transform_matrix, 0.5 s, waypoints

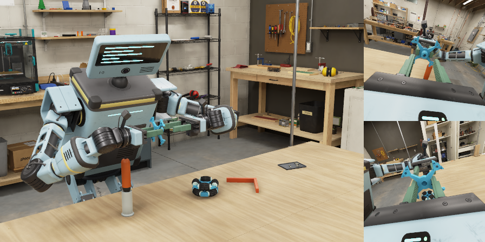R 519 -71 319, 0 100 0, 100 0 0, 34. L 520 -4 321, 0 -100 0, -100 0 0, 48. Base. Camera 1826 -922 707, -78 58 -22, 60 80 -1
right matrix: 0.005 1.000 -0.001 0.519 0.000 0.001 1.000 -0.071 1.000 -0.005 0.000 0.319; gripper: 0.034
left matrix: 0.005 -1.000 -0.004 0.520 0.000 0.004 -1.000 -0.004 1.000 0.005 0.000 0.321; gripper: 0.048
base: 0.000 0.000 0.000

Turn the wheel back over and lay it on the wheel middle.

right matrix: 0.005 1.000 -0.001 0.519 0.001 0.001 1.000 -0.071 1.000 -0.005 -0.001 0.319; gripper: 0.024
left matrix: 0.005 -1.000 -0.013 0.519 -0.001 0.013 -1.000 -0.018 1.000 0.005 -0.001 0.320; gripper: 0.038
